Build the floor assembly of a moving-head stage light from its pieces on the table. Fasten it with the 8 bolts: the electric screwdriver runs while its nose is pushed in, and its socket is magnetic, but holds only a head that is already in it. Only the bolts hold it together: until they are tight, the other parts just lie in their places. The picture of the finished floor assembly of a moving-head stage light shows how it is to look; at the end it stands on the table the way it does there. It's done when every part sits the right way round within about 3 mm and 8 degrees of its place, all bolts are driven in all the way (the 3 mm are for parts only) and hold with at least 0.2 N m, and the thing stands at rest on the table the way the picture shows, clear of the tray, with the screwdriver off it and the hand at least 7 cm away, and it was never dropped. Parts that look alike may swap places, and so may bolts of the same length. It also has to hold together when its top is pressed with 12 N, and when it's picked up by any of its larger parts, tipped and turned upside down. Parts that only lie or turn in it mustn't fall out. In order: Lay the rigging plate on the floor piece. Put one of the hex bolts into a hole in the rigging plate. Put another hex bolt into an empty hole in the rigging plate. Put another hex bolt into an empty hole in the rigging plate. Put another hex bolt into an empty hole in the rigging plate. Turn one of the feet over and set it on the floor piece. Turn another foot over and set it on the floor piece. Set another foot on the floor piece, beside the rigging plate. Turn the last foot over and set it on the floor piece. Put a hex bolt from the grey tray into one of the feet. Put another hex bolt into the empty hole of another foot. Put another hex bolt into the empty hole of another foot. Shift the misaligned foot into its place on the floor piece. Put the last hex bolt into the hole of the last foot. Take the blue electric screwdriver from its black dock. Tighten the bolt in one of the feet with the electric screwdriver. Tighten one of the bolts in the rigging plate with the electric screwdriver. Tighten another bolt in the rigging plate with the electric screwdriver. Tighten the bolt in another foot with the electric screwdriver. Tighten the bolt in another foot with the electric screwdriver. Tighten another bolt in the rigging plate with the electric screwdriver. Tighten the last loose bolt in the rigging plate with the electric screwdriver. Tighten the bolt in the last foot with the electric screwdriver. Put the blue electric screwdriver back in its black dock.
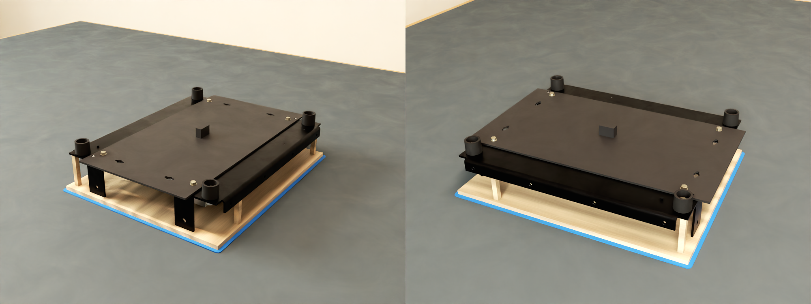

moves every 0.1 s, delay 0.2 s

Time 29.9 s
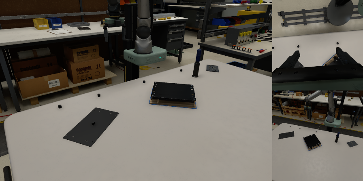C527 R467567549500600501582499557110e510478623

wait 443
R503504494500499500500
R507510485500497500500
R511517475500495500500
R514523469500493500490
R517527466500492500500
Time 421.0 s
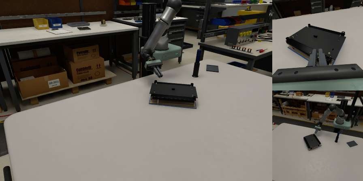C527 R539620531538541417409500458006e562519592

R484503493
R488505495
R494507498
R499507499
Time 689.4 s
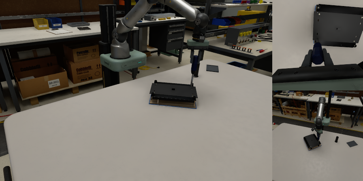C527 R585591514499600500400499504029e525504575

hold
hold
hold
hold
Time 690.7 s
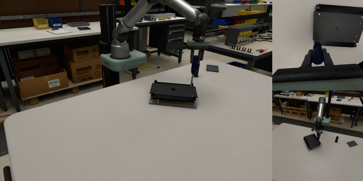C527 R585591514499600500400499504029e525504575

hold
hold
hold
hold
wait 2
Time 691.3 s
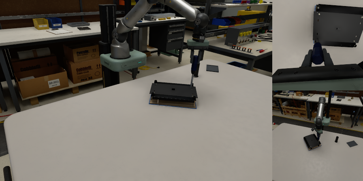C527 R585591514499600500400499504029e525504575

hold
hold
hold
hold
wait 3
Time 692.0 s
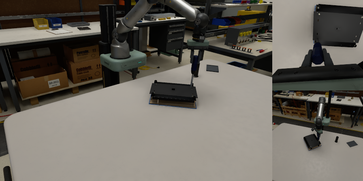C527 R585591514499600500400499504029e525504575

hold
hold
hold
hold
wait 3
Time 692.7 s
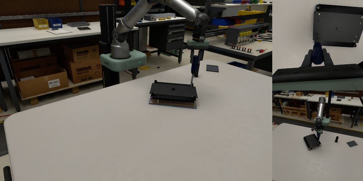C527 R585591514499600500400499504029e525504575

hold
hold
hold
hold
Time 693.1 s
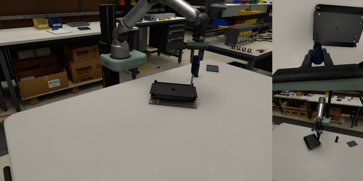C527 R585591514499600500400499504029e525504575

hold
hold
hold
hold
hold
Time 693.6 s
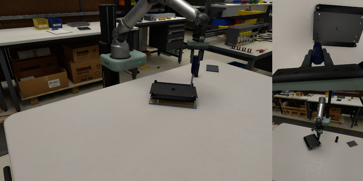C527 R585591514499600500400499504029e525504575

hold
hold
hold
hold
hold
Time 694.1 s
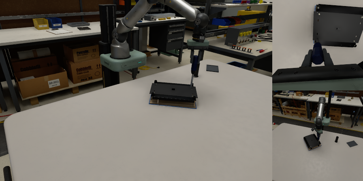C527 R585591514499600500400499504029e525504575

hold
hold
hold
hold
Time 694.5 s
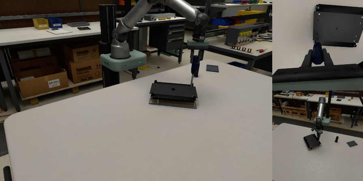C527 R585591514499600500400499504029e525504575

R501504501
R500498500
R500490501
R501485505
R504479512
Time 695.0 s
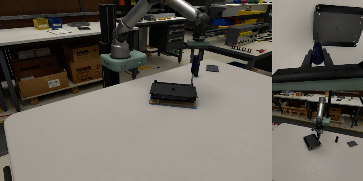C527 R585590514499600500400499504029e525503575

R507486518
R508495520
R505499513
R501499505
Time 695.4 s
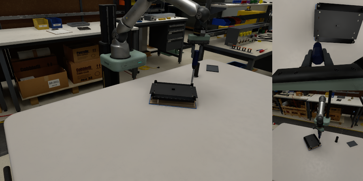C527 R587584518499600500400499504029e524501578

hold
hold
hold
hold
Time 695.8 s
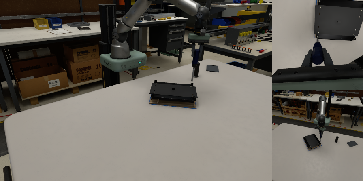C527 R588584522499600500400499504029e524500580

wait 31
R500501498
R500503496
R499504496
R499504497
R500503498
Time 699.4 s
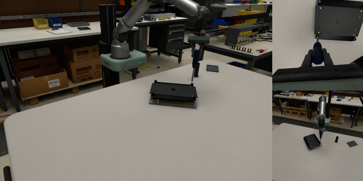C527 R588585521499600500400499504029e524500579

hold
hold
hold
hold
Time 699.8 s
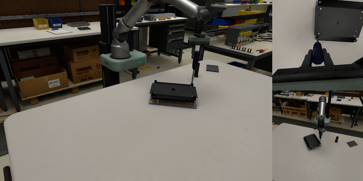C527 R588587520499600500400499504029e524501579

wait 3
R500500500
R500501500
R500501500
R500501500
hold
hold
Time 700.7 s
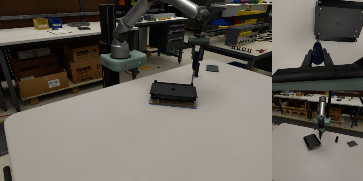C527 R588587520499600500400499504029e524501579

hold
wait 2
R500499500
hold
R500499499
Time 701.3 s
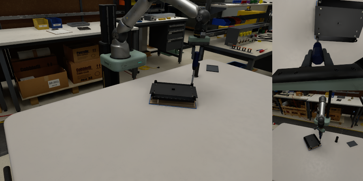C527 R588587520499600500400499504029e525501579

hold
R501499499
hold
hold
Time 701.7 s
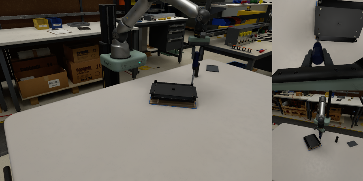C527 R588587520499600500400499504029e525501578

R500499499
hold
hold
hold
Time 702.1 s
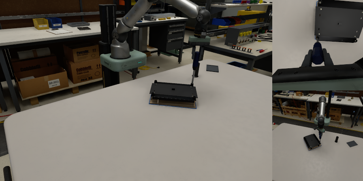C527 R588587519499600500400499504029e525502578

hold
hold
hold
hold
